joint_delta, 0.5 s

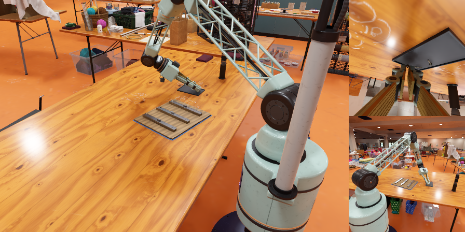R joints 24 55 92 -43 77 -27, 573 -487 37, -70 -42 -58, 52 -85 0, 6. Torso joints 5. Base. Camera -7 943 728, 39 -77 -50, -89 -46 1

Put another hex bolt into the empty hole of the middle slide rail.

R500497498501505497494
